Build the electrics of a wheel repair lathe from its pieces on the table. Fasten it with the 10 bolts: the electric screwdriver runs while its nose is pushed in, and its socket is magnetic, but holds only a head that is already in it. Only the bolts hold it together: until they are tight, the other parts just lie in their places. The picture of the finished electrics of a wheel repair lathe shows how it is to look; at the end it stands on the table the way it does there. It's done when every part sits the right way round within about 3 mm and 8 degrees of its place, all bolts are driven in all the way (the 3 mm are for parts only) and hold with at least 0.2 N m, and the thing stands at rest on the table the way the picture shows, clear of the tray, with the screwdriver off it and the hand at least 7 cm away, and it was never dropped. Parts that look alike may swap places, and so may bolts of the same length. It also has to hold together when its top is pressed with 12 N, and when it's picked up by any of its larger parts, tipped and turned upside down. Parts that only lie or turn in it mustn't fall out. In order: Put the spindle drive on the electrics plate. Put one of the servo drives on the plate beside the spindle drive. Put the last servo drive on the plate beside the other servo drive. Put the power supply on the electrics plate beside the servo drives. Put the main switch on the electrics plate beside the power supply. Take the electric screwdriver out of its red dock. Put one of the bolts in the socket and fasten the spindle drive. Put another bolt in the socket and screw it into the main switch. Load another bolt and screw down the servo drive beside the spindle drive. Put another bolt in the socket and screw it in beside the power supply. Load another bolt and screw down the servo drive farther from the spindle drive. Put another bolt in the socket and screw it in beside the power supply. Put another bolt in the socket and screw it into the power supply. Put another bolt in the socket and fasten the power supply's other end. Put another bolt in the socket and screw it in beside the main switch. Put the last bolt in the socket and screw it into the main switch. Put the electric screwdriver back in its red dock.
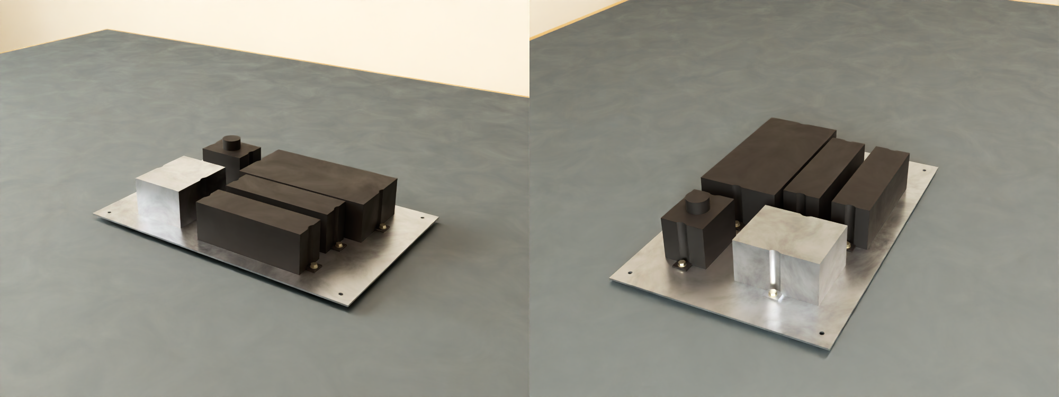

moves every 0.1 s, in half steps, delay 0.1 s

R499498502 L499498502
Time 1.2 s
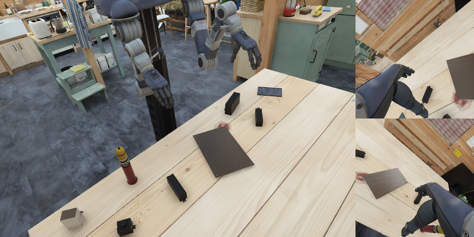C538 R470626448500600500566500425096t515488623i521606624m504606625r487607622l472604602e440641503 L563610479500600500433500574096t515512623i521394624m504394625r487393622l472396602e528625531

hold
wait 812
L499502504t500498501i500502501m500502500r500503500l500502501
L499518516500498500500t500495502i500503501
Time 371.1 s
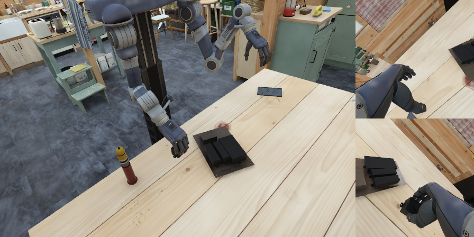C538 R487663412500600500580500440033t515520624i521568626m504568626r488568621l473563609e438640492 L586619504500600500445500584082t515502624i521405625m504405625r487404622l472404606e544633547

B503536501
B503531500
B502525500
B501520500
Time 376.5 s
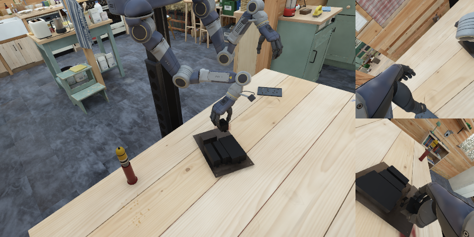C538 R537674453498600500406498465033t515520624i521568626m504568626r487568621l473563609e494628499 L602619517500600500445500584082t515502624i521405625m504405625r487404622l472404606e558633558

R504500505500510500500
R501498503500508500500
R501498503
R499500502501502498500
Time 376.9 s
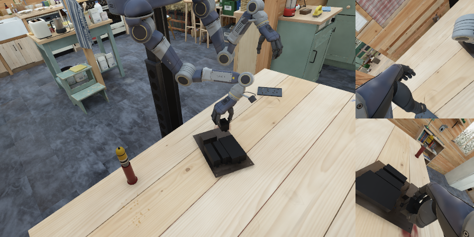C538 R538674454498600500404498471033t515520624i521568626m504568626r487568621l473563609e496626499 L602619517500600500445500584082t515502624i521405625m504405625r487404622l472404606e558633558

hold
R497498501
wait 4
Rm500490496
hold
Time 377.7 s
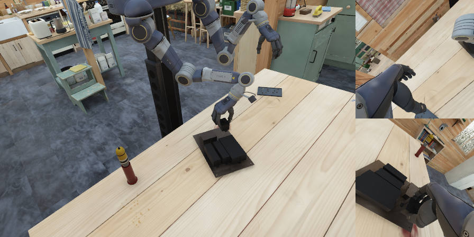C538 R538674454499600500404499471033t515520624i521568626m504568625r487568621l473563609e496626499 L602619517500600500445500584082t515502624i521405625m504405625r487404622l472404606e558633558

hold
Ri500482494
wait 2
Rt502531491
Rt502532491
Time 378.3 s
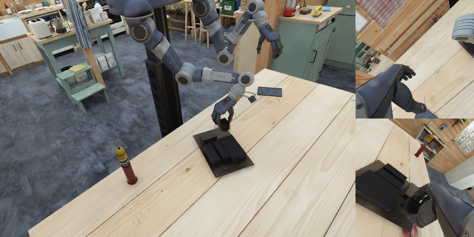C538 R538674454499600500404499471033t515520625i522568626m504568625r487568621l473563609e496626499 L602619517500600500445500584082t515502624i521405625m504405625r487404622l472404606e558633558

hold
Rt502532490
hold
hold
Rt502533490
hold
hold
Rm500490497
hold
hold
Rt502532490
Rt502532491
hold
Rt502531491
hold
Ri498483495m500491497
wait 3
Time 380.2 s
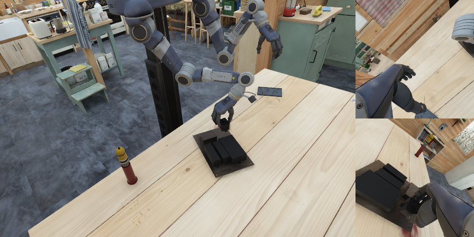C538 R538674454499600500404499471033t515520625i521568626m504568626r487568621l473563609e496626499 L602619517500600500445500584082t515502624i521405625m504405625r487404622l472404606e558633558

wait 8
R496504499497500501500
R494516498496498499500
R493528496496496499500
R495534497
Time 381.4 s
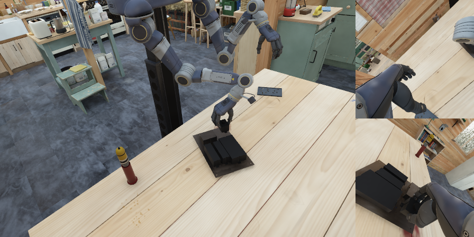C538 R537678454499600498405498470033t515520625i521568626m504568626r487568621l473563609e495627499 L602619517500600500445500584082t515502624i521405625m504405625r487404622l472404606e558633558

R498534499
R497528501
R497522501
R497516501
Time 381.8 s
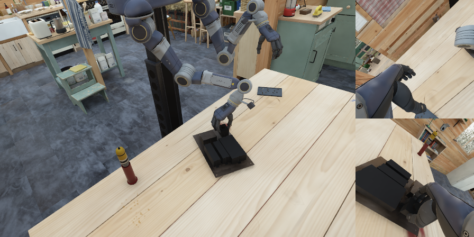C538 R537685453498600498405498469033t515520625i521568626m504568626r487568621l473563609e495627499 L602619517500600500445500584082t515502624i521405625m504405625r487404622l472404606e558633558

R497508501
R498504499
R497504501
R497502501
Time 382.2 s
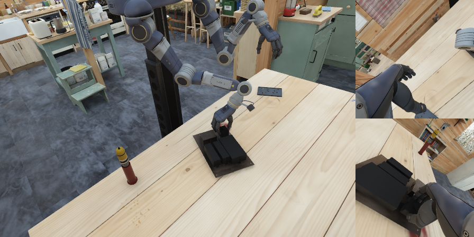C538 R537686453498600498405498470033t515520625i521568626m504568626r487568621l473563609e495627498 L602619517500600500445500584082t515502624i521405625m504405625r487404622l472404606e558633558

Rt501530492
hold
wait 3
Ri500483495
Rt501529492
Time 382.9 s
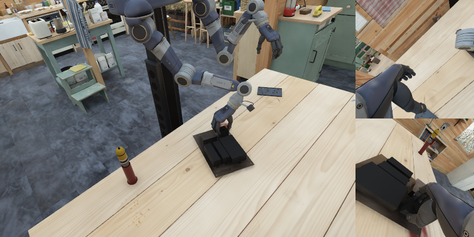C538 R537687453498600498405498469033t515520625i521568626m504568626r487568621l473563609e495627498 L602619517500600500445500584082t515502624i521405625m504405625r487404622l472404606e558633558

hold
Ri499484495
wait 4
Ri499483495
Rt501530492
hold
hold
hold
Rt501529492r501497500
Ri499484495
hold
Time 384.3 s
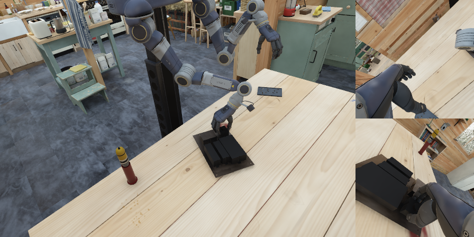C538 R537687453498600498405498469033t515520625i522568626m504568626r488568622l473563609e495627498 L602619517500600500445500584082t515502624i521405625m504405625r487404622l472404606e558633558

Rr500496499
Rt501530491i499483495
hold
hold
Rt501531491
hold
hold
Rt501530491
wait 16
R497502501499498497500
R497504501
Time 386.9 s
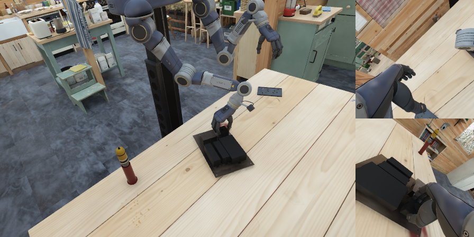C538 R537687453499600498405498469033t515520625i521568626m504568626r487568621l473563609e495627499 L602619517500600500445500584082t515502624i521405625m504405625r487404622l472404606e558633558

R496506502499498497500
R497506501
R497504501
R498502499
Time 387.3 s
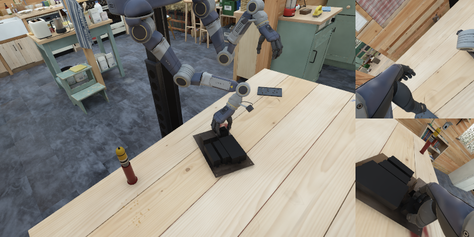C538 R537688453500600497405499468033t515520625i521568626m504568626r487568621l473563609e494628499 L602619517500600500445500584082t515502624i521405625m504405625r487404622l472404606e558633558

R500500500
R499500502
R496500502
R493500503t502529491i499482494m501489496r500496499l500497500
R493500500t502528492m501489497
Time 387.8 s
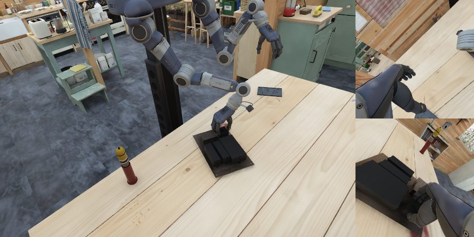C538 R537688454500600497405499468030t514522624i521567625m504567625r487567621l473563609e494628499 L602619517500600500445500584082t515502624i521405625m504405625r487404622l472404606e558633558

R494500498l500498500
R495500497i499483495m500491497
R498500499t502527493i500484496
R500502500t502526493i500486496
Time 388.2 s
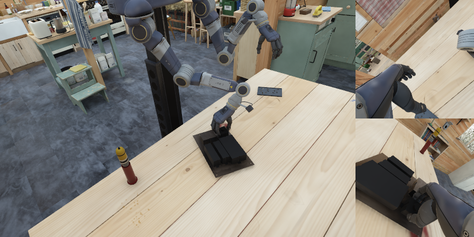C538 R537688453500600497405499468028t514522625i521565625m504565625r487566621l473561609e494628499 L602619517500600500445500584082t515502624i521405625m504405625r487404622l472404606e558633558

R500504500t503525493i499486496r501498500l500499500
Rt502522494i499488496m501492498
Rt502520495i499488497m501493498
R497504501t502519495i500489497r500499500
Rt502518496
Rt502517496i499490497m500494498
hold
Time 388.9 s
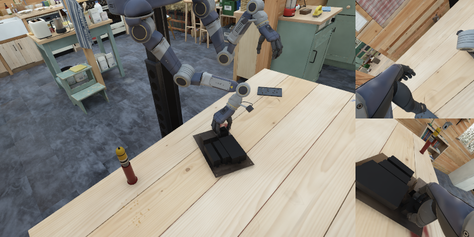C538 R537689453500600497405499468027t515522624i522565625m504565626r488565621l472560609e494628499 L602619517500600500445500584082t515502624i521405625m504405625r487404622l472404606e558633558

Rt502516496
Ri500491497
hold
Rt502518496i499490497
Rt502521495i499488497m500493498
Rt502522495r500498500
hold
hold
Rt502520495
Rt502518496i499490497m500494498
Rt502517496
Rt502516496
Rt502516497i500491498
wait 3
Rt502515497m501495498
Rt502514497i499492497
hold
Rt502513498i500492498
Rt502516497
Rt502518495i500490497m500494498
Rt502518496i499490497
Rt502517496
Rt502518496
hold
Rr500498499
hold
hold
Rr500499500
hold
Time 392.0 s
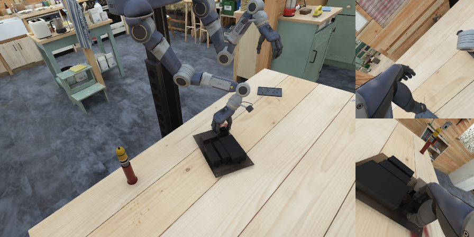C538 R537689453500600497405499468029t515521625i521565626m504565625r487565622l472560609e494628499 L602619517500600500445500584082t515502624i521405625m504405625r487404622l472404606e558633558

hold
hold
Rr500498499
hold
hold
Rr500499500
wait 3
Rt502517496i500491497m500495498
Rt501508499i500496499m500498499r500499500
Rt500499500i500501500m500501500r500501500
Rt500498500i500502500m500502500r500502500l500502500
Rt500497500i500503500m500503500r500503500l500504500
Rt500497500i500503500m500504500r500504500l500505500
Rt500492500i500511500m500512500r500511500l500513500
Rt500494500m500515500r500511500l500514500
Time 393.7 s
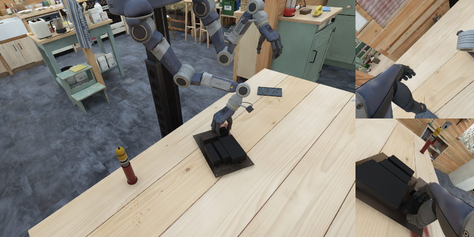C538 R537689453500600497405499468038t514517625i521571626m504568625r487571622l472567609e494628499 L602619517500600500445500584082t515502624i521405625m504405625r487404622l472404606e558633558

Rt500498500m500516500l500513500
Rm500516501l500508500
Rm500515501r500503500
Rm500515501
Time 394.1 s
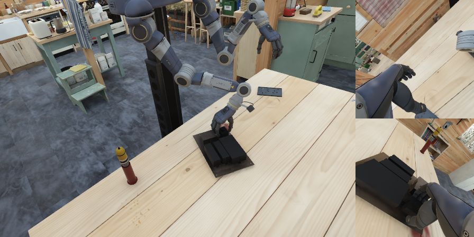C538 R538689454501600497405500468047t514515625i521578626m504574624r487579622l472580609e495628499 L603619517500600500445500584082t515502624i521405625m504405625r487404622l472404606e558633558

Rm500516501r500502500
Rm500516501
Rm500517501
hold
Rm500518502
Rr501501500
Rm500519502
Rm500518501r500499500
hold
Rm500518500
hold
hold
Rm500519500
hold
hold
hold
Rm500520500
hold
hold
hold
hold
Rm500521499
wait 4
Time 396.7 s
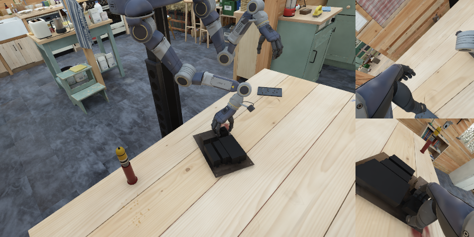C538 R539689454501600497405500468049t514515625i521578626m504578626r488579622l472580609e495627499 L603619517500600500445500584082t515502624i521405625m504405625r487404622l472404606e558633558

Rm500521500
hold
hold
hold
hold
Rm500522500
hold
hold
hold
hold
hold
hold
hold
Rm500522500
hold
hold
hold
hold
hold
hold
hold
Rm500521500
hold
hold
hold
hold
hold
hold
Rm500520500
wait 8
R484498495m499519499
R483480496
R482460495e493504510
R478448493m500512500
R479444489500496500500m500502501
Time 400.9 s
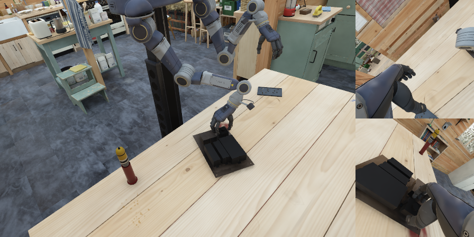C538 R536683453500600497405499469056t514515625i521578626m503593625r488579622l472580609e493628500 L602619516500600500445500584082t515502624i521405625m504405625r487404622l472404606e557633558

R483458489500482500500m501487501
R485476490500470500500m501485500
R483486489500466500500m500489500
R483488486500464500500m500495499
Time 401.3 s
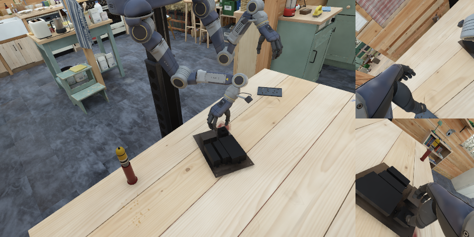C538 R533675451501600498411500454050t514515625i521578626m504582626r488579622l472580609e487632501 L602619517500600500445500584082t515502624i521405625m504405625r487404622l472404606e558633558

R481490485499462502500
R478490486499462502500
R478490486500464500500
R478492486500464500500
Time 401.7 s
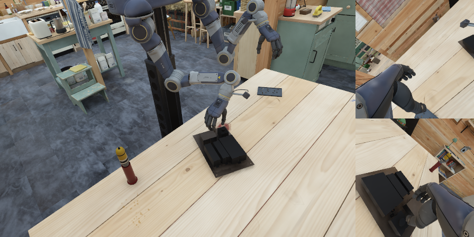C538 R529673447501600498428499431049t514515625i521578626m504579625r488579622l472580609e477636501 L602619517500600500445500584082t515502624i521405625m504405625r487404622l472404606e558633558

R477492485500462500500
R476492482500464500500
R478492483500464500500
R478490483500464500500
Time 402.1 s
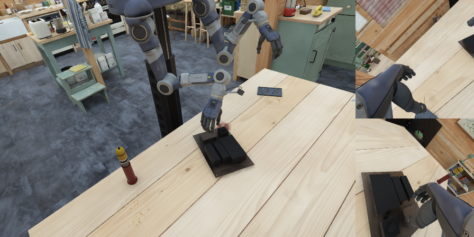C538 R525671444501600499449500414049t514515625i521578626m504579625r488579622l472580609e467639501 L602619517500600500445500584082t515502624i521405625m504405625r487404622l472404606e558633558

R478490483499464502500
R477492485499462502500
R477492485500462500500
R476492482500464500500
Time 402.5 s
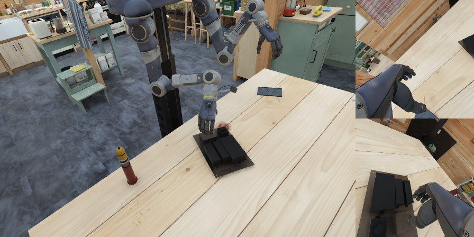C538 R520670440500600499476499403049t514515625i521578626m504579625r488579622l472580609e457640502 L602619517500600500445500584082t515502624i521405625m504405625r487404622l472404606e558633558

R476492482498464499500
R478494483498464499500
R477494485500464500500
R477492485500464500500
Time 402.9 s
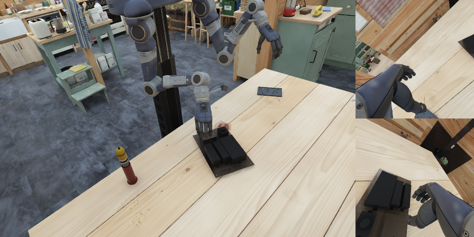C538 R516668436501600499500499400049t514515625i521578626m504579625r488579622l472580609e450640503 L602619517500600500445500584082t515502624i521405625m504405625r487404622l472404606e558633558

R477490485500462500500
R477492485500462500500
R478492483500464500500
R478492483500464500500
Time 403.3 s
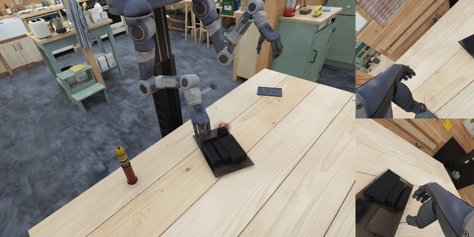C538 R511667432501600500532500405049t514515625i521578626m504579625r488579622l472580609e444640506 L602619517500600500445500584082t515502624i521405625m504405625r487404622l472404606e558633558

R478492483499462502500
R478492483499462502500
R477492485500464500500
R477492485500464500500
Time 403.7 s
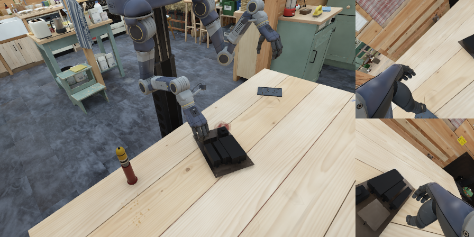C538 R506665428500600500557500418049t514515625i521578626m504579625r488579622l472580609e446640507 L602619517500600500445500584082t515502624i521405625m504405625r487404622l472404606e558633558

R478492486500468500500
R483494489500474500500
R487496494499482502500
R491496496499488502500
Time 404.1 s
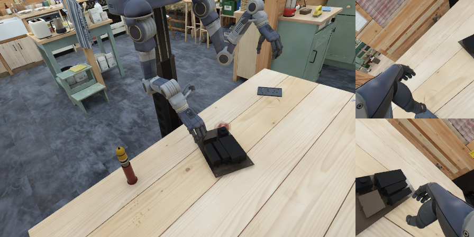C538 R502664425500600500574500433049t514515625i521578626m504579625r488579622l472580609e450640506 L602619517500600500445500584082t515502624i521405625m504405625r487404622l472404606e558633558

R492498497500490500500
hold
R497498498500496500500
hold
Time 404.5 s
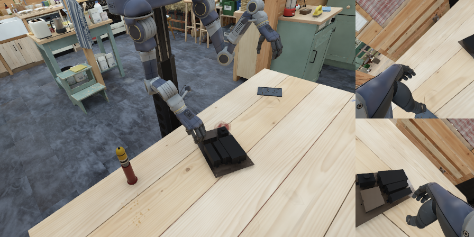C538 R501663425500600500578500437049t514515625i521578626m504579625r488579622l472580609e452640505 L602619517500600500445500584082t515502624i521405625m504405625r487404622l472404606e558633558

hold
hold
hold
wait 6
B498498500
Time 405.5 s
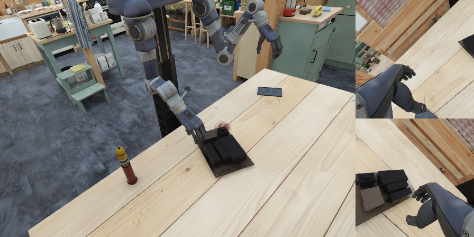C538 R501663424500600500578500438049t514515625i521578626m504579625r488579622l472580609e452640505 L602619517500600500445500584082t515502624i521405625m504405625r487404622l472404606e558633558

B491491499
B480481498
B471472497
B464465496
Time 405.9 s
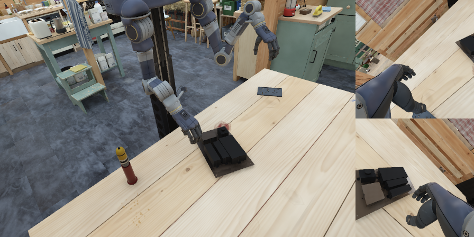C538 R491663425499600500578501438049t514515625i521578626m504579625r488579622l472580609e441640506 L593619517500600500445500584082t515502624i521405625m504405625r487404622l472404606e547633558

B459461496
B456459496
B457459496
B460462496
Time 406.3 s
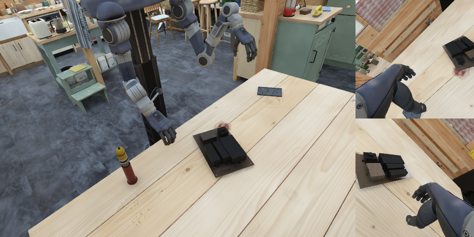C538 R462663426500600500577500437049t514515625i521578626m504579625r488579622l472580609e415640507 L565619517500600500447500585082t515502624i521405625m504405625r487404622l472404606e521633559

B466468497
B474476497
R503500502 B484484498
B493493499
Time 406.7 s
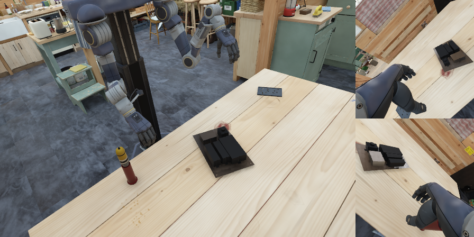C538 R444663427500600500577500436049t514515625i521578626m504579625r488579622l472580609e399640509 L547618517501600500447501585082t515502624i521405625m504405625r487404622l472404606e505633559

hold
hold
hold
hold
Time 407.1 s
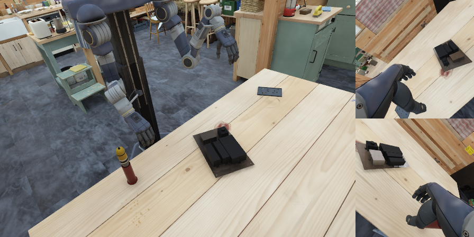C538 R446663427500600500577500436049t514515625i521578626m504579625r488579622l472580609e398640509 L549619517500600500447500585082t515502624i521405625m504405625r487404622l472404606e505633560

hold
hold
hold
hold
